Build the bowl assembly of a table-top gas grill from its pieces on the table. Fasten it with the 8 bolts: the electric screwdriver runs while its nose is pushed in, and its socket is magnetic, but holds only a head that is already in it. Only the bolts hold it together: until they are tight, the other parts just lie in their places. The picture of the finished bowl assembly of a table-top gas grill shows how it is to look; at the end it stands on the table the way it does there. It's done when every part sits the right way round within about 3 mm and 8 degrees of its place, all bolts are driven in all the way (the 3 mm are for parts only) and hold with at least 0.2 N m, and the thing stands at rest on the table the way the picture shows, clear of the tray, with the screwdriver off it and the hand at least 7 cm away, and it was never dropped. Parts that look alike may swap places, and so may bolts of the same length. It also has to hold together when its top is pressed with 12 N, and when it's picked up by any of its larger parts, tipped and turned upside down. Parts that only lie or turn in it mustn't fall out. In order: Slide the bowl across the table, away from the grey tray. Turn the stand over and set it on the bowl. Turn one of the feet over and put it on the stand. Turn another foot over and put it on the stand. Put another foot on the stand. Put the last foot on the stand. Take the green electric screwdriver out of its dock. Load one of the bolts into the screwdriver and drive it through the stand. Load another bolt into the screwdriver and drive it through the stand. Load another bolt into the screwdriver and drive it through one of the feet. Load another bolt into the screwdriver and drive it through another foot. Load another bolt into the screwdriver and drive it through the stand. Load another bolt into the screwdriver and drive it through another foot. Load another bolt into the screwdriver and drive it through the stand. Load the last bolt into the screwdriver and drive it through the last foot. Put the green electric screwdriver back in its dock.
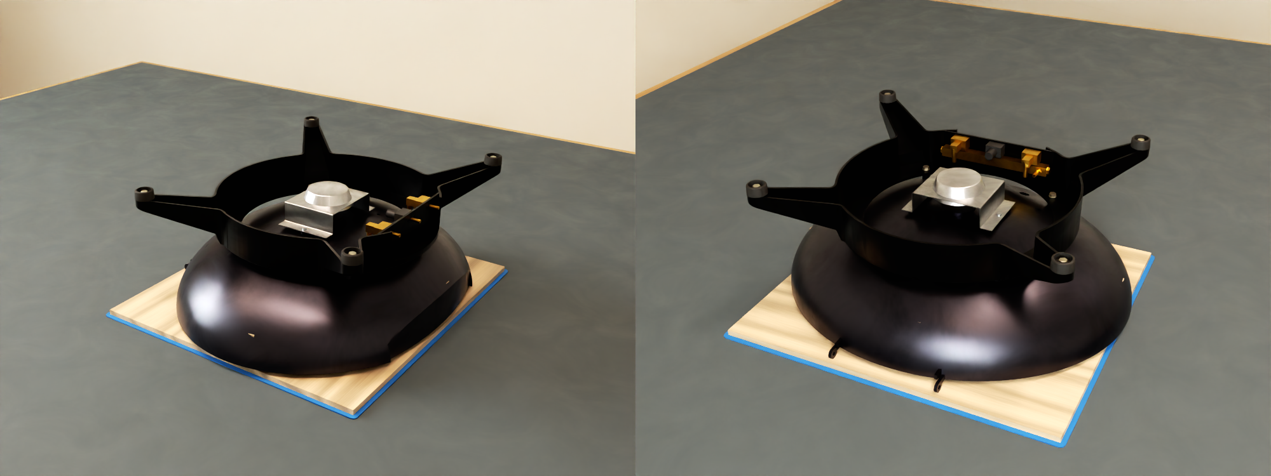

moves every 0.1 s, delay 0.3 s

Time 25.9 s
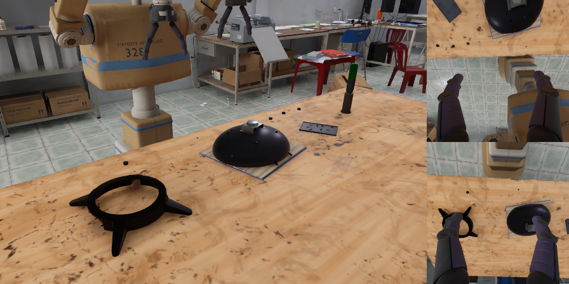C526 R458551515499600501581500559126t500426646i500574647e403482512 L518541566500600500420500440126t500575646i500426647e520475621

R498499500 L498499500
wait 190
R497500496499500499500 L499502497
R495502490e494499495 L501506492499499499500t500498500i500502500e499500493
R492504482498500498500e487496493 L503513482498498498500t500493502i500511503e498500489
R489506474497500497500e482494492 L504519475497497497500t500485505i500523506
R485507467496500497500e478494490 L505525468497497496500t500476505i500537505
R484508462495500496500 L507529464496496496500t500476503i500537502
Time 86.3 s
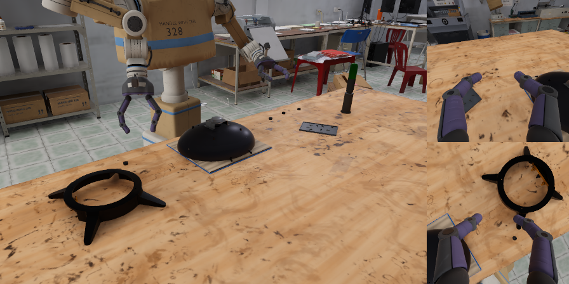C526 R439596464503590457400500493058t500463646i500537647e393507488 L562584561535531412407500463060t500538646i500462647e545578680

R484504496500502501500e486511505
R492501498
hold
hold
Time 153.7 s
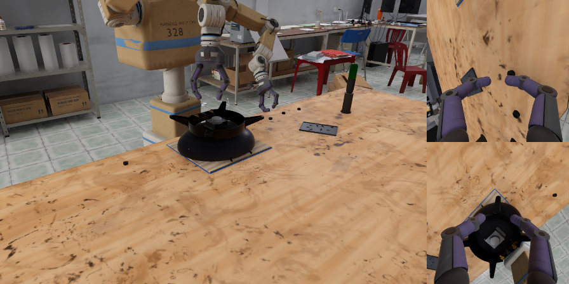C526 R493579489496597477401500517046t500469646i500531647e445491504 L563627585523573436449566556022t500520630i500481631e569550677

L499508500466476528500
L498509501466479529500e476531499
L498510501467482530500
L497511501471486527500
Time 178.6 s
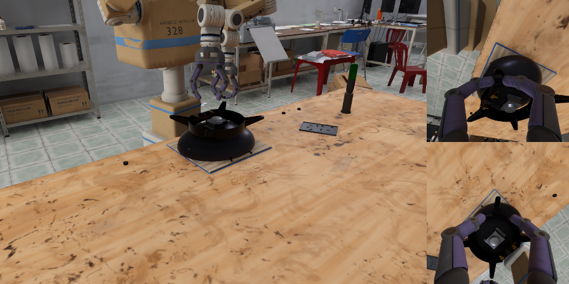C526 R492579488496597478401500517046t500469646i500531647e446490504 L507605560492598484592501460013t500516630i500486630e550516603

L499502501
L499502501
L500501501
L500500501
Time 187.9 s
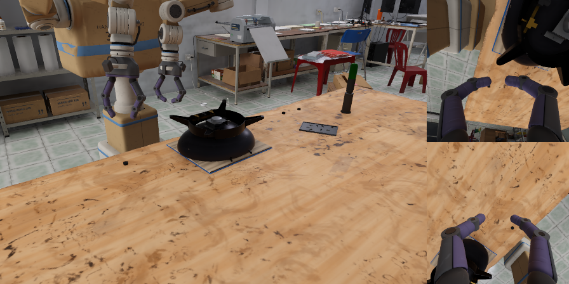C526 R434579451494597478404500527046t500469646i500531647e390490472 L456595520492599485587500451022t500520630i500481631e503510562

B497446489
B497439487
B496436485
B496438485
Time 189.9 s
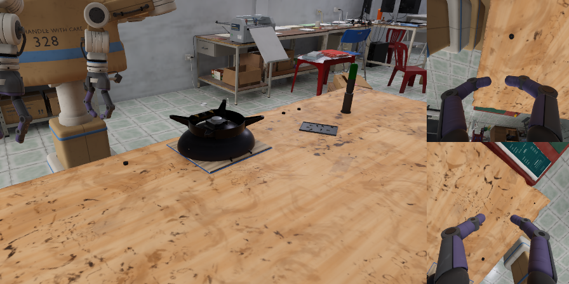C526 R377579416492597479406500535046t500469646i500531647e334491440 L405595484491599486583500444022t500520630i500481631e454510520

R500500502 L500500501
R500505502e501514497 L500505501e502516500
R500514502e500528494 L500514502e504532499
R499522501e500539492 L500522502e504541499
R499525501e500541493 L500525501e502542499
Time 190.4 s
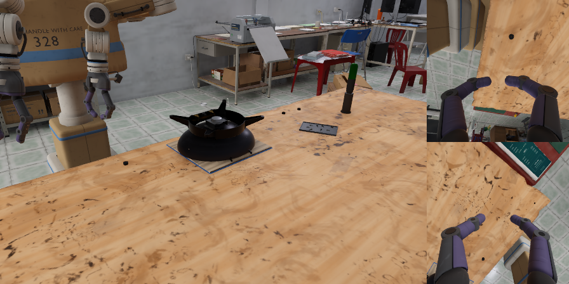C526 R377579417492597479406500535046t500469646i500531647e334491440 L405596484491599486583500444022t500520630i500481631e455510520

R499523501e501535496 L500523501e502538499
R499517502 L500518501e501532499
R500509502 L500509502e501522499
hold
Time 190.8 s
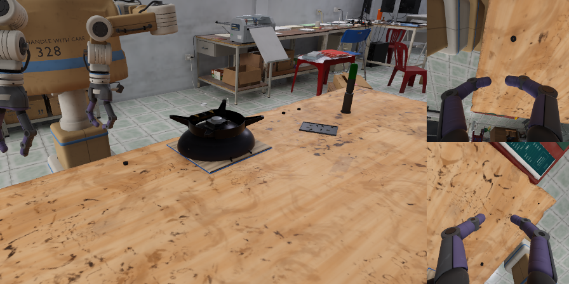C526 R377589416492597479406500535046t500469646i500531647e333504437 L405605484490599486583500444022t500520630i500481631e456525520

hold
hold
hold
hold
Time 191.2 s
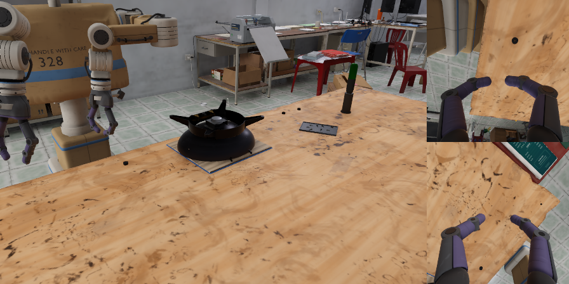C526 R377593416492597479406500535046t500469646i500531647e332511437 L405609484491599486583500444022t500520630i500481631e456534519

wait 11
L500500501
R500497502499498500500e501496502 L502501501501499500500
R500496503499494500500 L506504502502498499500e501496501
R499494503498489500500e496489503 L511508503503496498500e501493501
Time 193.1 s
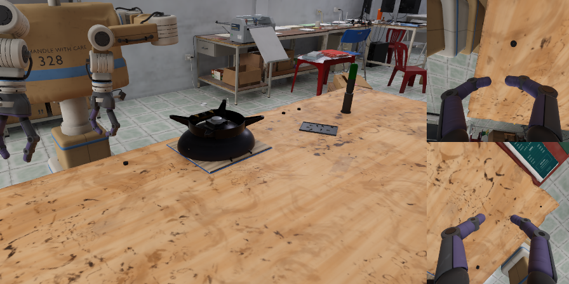C526 R377592417494597477404500527046t500469646i500531647e332508437 L407611484492599488584500446022t500520630i500481631e456532519

R500488504496476500500 L519519502505494497500e496498498
R500489503496477500500e485493499 L513519502503495498500
R500490503497478499500 L508516501502497498500
R501490503497481499500 L503511501
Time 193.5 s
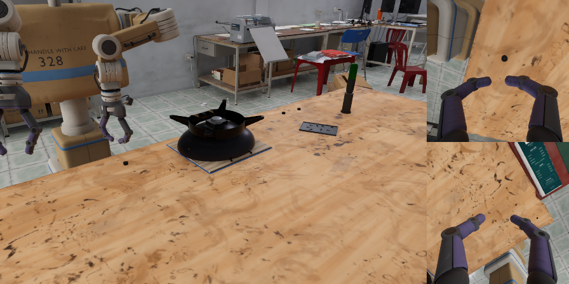C526 R377589418500596472400501503046t500469646i500531647e327500440 L416617484497600496589501455022t500520630i500481631e456529519

R500494504498483500500 L500510502
R500493503498488500500
R500495503499493500500
hold
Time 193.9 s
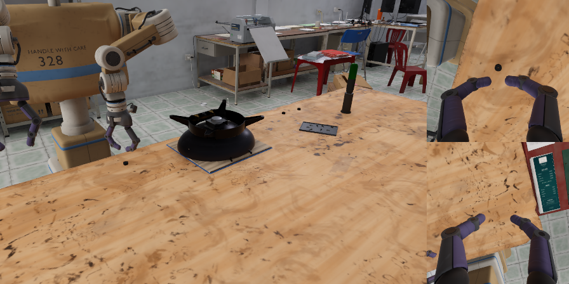C526 R378585418510595469404501471046t500469646i500531647e321497440 L421625485500600500592500460022t500520630i500481631e454531518

R500498502500499500500
hold
hold
hold
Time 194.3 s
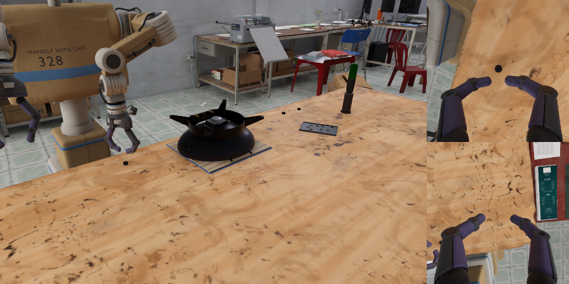C526 R378583419515594469410500457046t500469646i500531647e318497440 L420627485500600500592500460022t500520630i500481631e454532518

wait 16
L501499502499498501500
L501499502497491503500
L501498502493481505500
L501498503489469508500
L501498503487460512500
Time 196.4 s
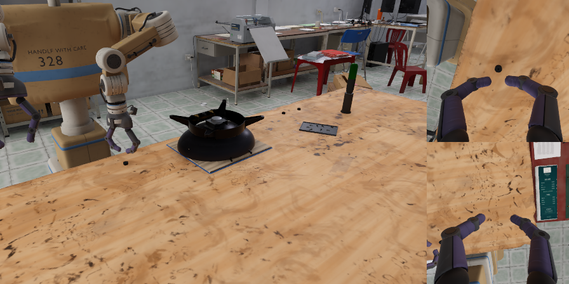C526 R378583419515594469410500457046t500469646i500531647e318497440 L421627485500600500592500461022t500520630i500481631e454532519

L501498502487456516500
L501498501487455518500
L501499501488456521500
L500499501490459523500
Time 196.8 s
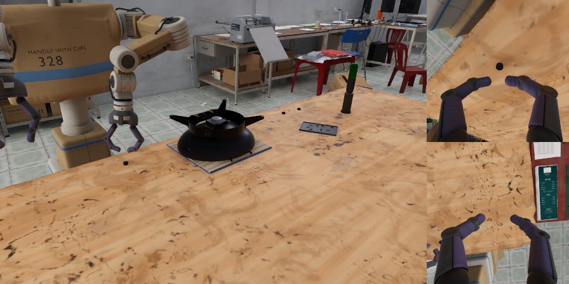C526 R378583419515594469410500457046t500469646i500531647e318497440 L421626485491598482599511506022t500520630i500481631e465536525

L501500501491460526500e524530543
L500500501492460529500
L500501502492462531500
L500501502493464533500
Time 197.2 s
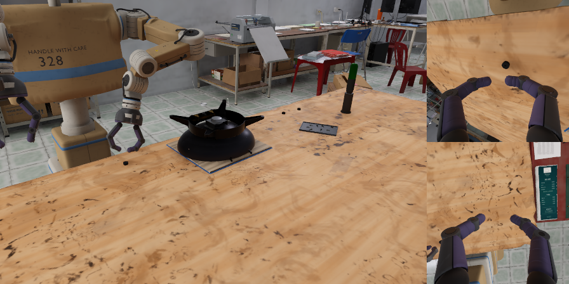C526 R378583419515594469410500457046t500469646i500531647e318497440 L421626484482590461577538552022t500520630i500481631e477547539

L500502501494466535500
L500503501495468538500e498533551
L500504500495471540500
L500505500496473542500
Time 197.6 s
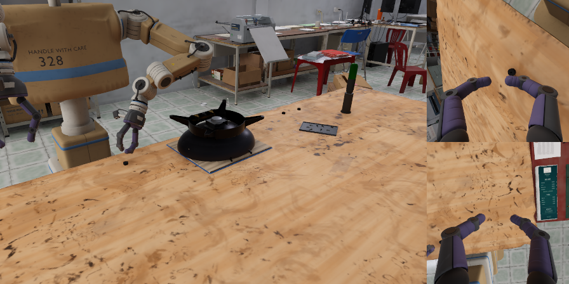C526 R378583419515594469410500457046t500469646i500531647e318497440 L421626484473576441518564574022t500520630i500481631e484561559

L500507500497476543500
L499508500497478543500
L499510501497481544500e481524519
L499511501498484542500
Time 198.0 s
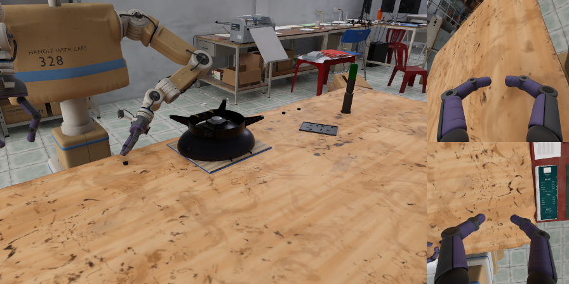C526 R378583419515594469410500457046t500469646i500531647e318497440 L422629484465553423443553563022t500520630i500481631e482574578

L498511501498490530500
L498511501499494519500
L499508500499497509500
L499504500
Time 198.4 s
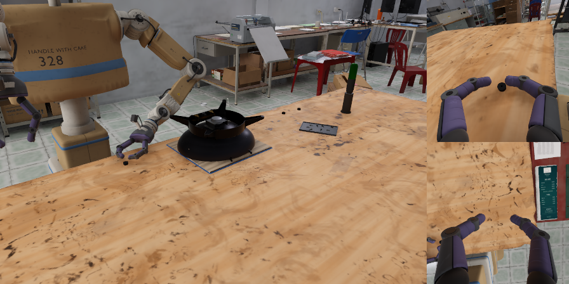C526 R378583419515594469410500457046t500469646i500531647e318497439 L422633484461530413410510543022t500520630i500481631e475583586

hold
L499499500
hold
hold
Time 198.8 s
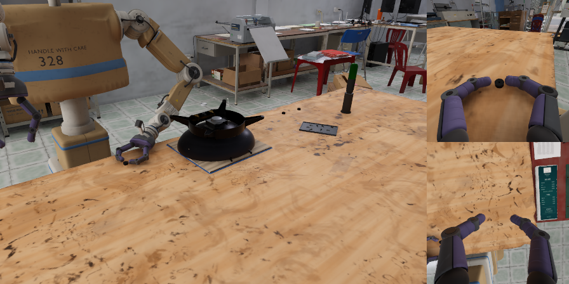C526 R378583419515594469410500457046t500469646i500531647e318497439 L421636484461525411408499540022t500520630i500481631e471587587

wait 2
L499500501
L499501501
L499502501
hold
L500501501
L500502501
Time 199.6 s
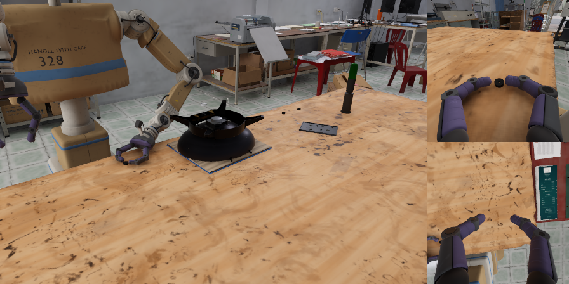C526 R378583419515594469410500457046t500469646i500531647e318497439 L421636483461525411408499540022t500520630i500481631e471587587

L499502500
L499502501
L499499501
Li500499500
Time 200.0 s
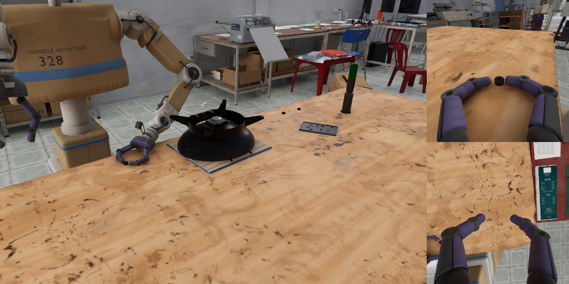C526 R378583419515594469410500457046t500469646i500531647e318497439 L421637484461525411408499540022t500520630i500481631e470588587

hold
hold
hold
Lt500500501i500500501
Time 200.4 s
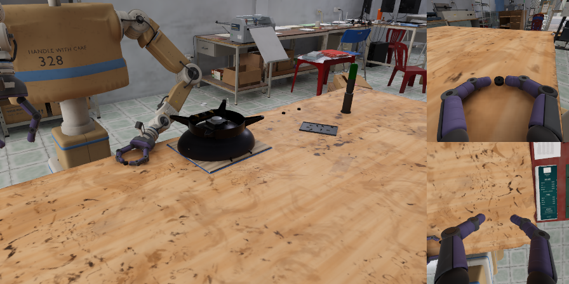C526 R378583419515594469410500457046t500469646i500531647e318497439 L421637483461525411408499540022t500520630i500481630e470588587

hold
L499499500
L498498500t500498500i500502500
L497498500t500495500i500505500
L498499500i500505500
Lt500496500i500505500
Lt500501499i500501499
Lt500500499i500503498
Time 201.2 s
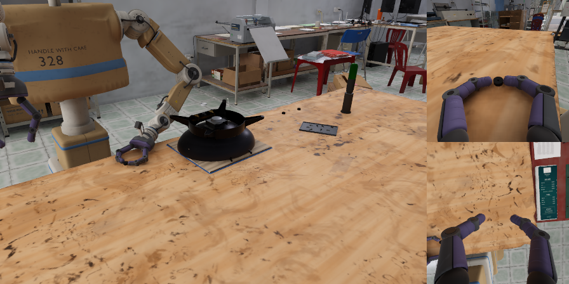C526 R378583419515594469410500457046t500469646i500531647e318497439 L421637484461525411408499540016t500516630i500484631e470588587

hold
Lt500498499i500503499
hold
L499497501499500499500
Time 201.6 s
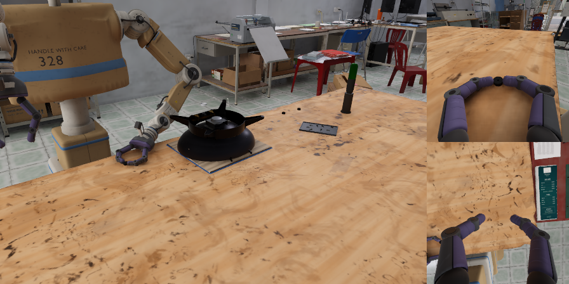C526 R378583419515594469410500457046t500469646i500531647e318497439 L421637483461525411408499540014t500516630i500485631e470588587

L499494501498501496500
L499491501497503489500
L499488500494506478500
L499487500490510468500
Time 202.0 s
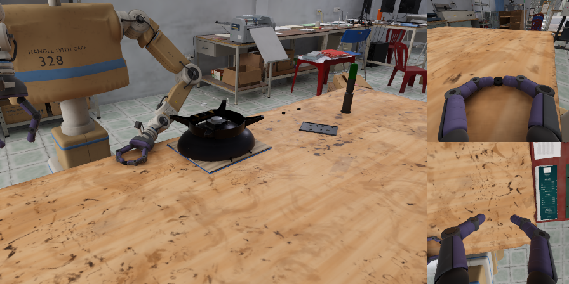C526 R378583419515594469410500457046t500469646i500531647e318497439 L421637483461525411408500540013t500516630i500486631e470588587

L499487500489512462500
L499487500489513460500
L499488501489514460500e513486491
L499490501489516460500
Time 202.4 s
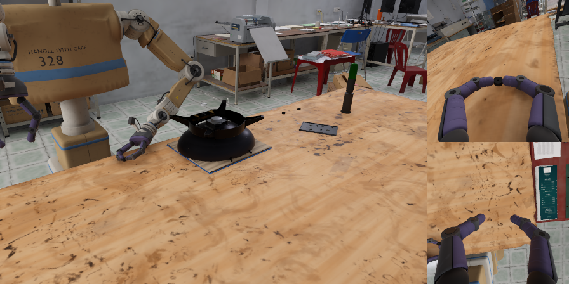C526 R378583419515594469410500457046t500469646i500531647e318497439 L421633483461529412419535547013t500516630i500486631e473585587

L499492501489517460500
L499493501489517461500
L499495501490517462500
L499496500489518461500
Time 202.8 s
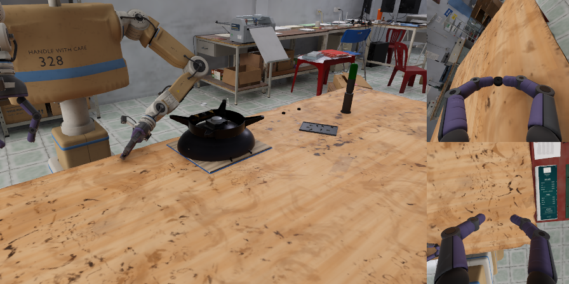C526 R378583419515594469410500457046t500469646i500531647e318497440 L421629483462536415462578550013t500516630i500486631e478580584

L499499500490519461500e507489487
L499500500490520463500
L500502501490521463500
L499504501490522463500
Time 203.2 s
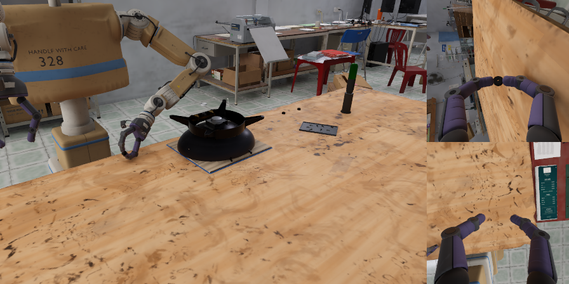C526 R378583419515594469410500457046t500469646i500531647e318497440 L421628484463543418513590541013t500516630i500486631e481576581

L499505501491522464500
L499507501491522464500e502491484
L499508501491524464500
L499509500491524465500
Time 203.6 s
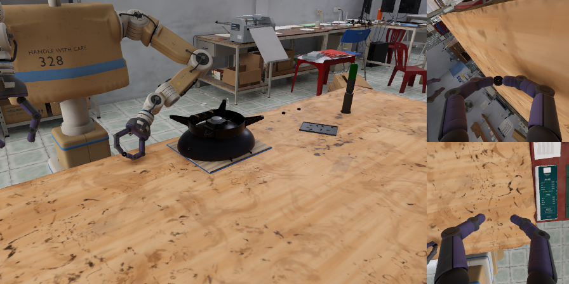C526 R378583419515594469410500457046t500469646i500531647e318497440 L420629484464551422571569513013t500516630i500486631e483572576

L499510500491524466500
L499509501493521472500
L499509502496515481500
L500506501498507490500
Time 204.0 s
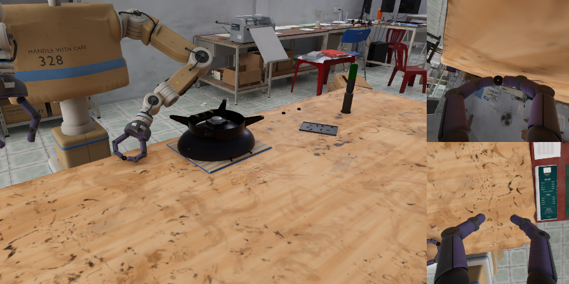C526 R378583419515594469410500457046t500469646i500531647e318497439 L420633484466558426594526478013t500516630i500486631e483569571

L499504501499502496500
L499502501
hold
L499500500500500500500t500499500
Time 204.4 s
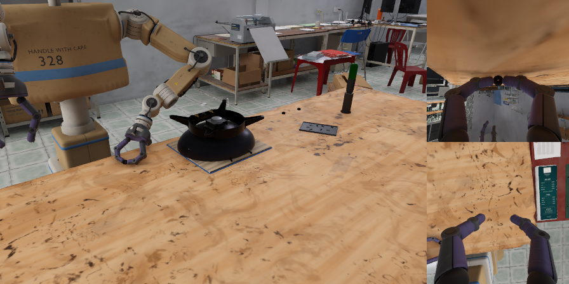C526 R378583419515594469410500457046t500469646i500531647e318497439 L420637484467562428592502460013t500516630i500486631e483569567

hold
hold
hold
Li500501499
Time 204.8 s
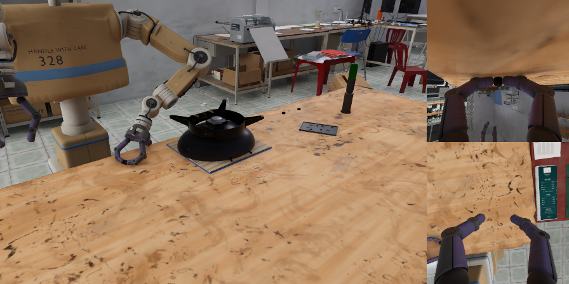C526 R378583419515594469410500457046t500469646i500531647e318497439 L420637484468562428592501460013t500516629i500486630e482569567

Lt500499500i500501500
Lt500502500i500498500
Lt500505500i500496500
Li500495500
hold
L500499501t500503501
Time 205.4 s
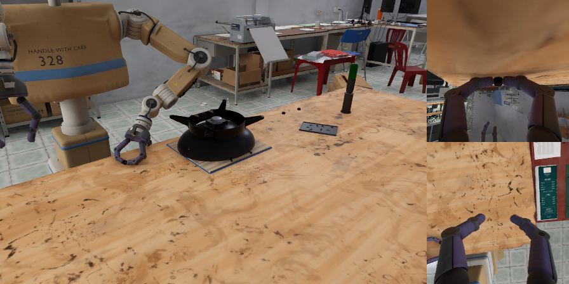C526 R378583419515594469410500457046t500469646i500531647e318497439 L420637484468562428592501460014t500516629i500486630e482569567

Li500498501
Li500498501
hold
Li500498501
hold
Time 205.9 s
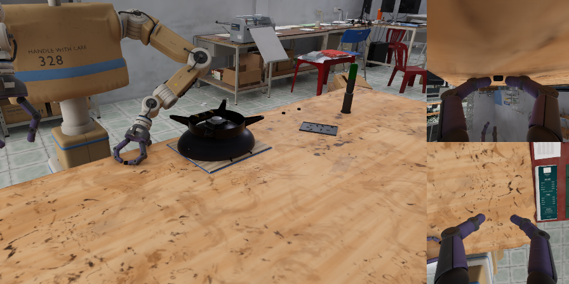C526 R378583419515594469410500457046t500469646i500531647e318497439 L420637484468562428592501460022t500520629i500482630e482569567

hold
Lt500501501
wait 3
L499498500
L499494500
L499488500502500499500
L498480501507500497500t500499500
L497472501512501495500i500501500e507463469
L497468500518501493500
L499468499523501490500t500499500
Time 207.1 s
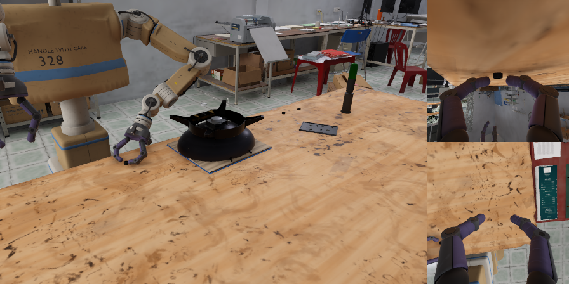C526 R378583419515594469410500457046t500469646i500531647e318497439 L420635484468563429592501460025t500522630i500480631e483568567

L501474499526500488500
L502483499528499486500
L501492500529499486500
L500500501528499487500
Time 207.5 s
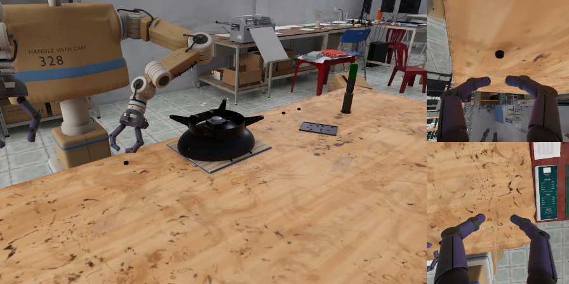C526 R378583419515594469410500457046t500469646i500531647e318497440 L419624484473579445591502459023t500520630i500480631e484550550

L500507501525500489500
L500511501521500491500
L500510501515500493500
L499507501509500496500
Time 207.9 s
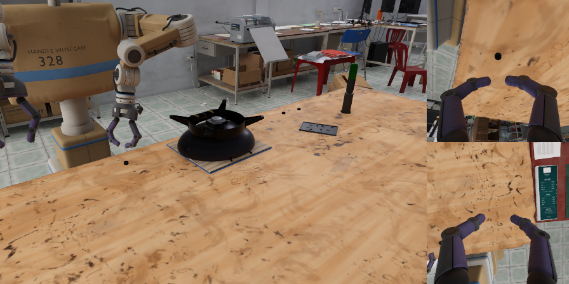C526 R378583419515594469410500457046t500469646i500531647e318497440 L420622484489597477592501460023t500520630i500481631e469534528

hold
L500500502501500499500
hold
hold
